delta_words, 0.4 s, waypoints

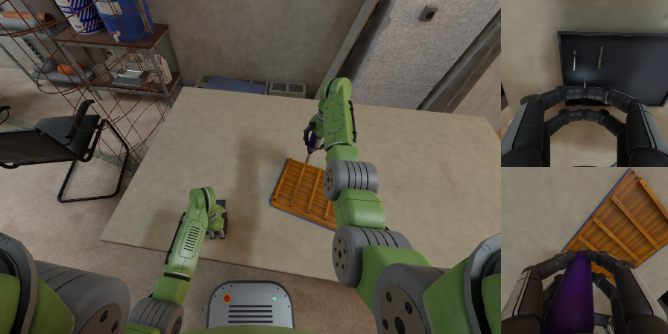R 255 652 542, -2 100 -1, 31 0 -95, 9, tips 19 -19 145, 18 6 145, -18 7 145, -18 -20 145. L -117 827 264, 11 99 0, 2 0 100, 0, tips 19 6 129, 18 -7 129, -18 -6 130, -18 5 130. Base. Head 0 56. Camera 1589, 0 83 56, 100 0 0

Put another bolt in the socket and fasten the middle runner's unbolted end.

R up 1 away 1 tipaway 0 close 9t499517492i508474483m508478487r508526488 L right 3 up 35 away 9 tipnear 1 ccw 7t500498499i500505499m500504498r500495497 B500500500
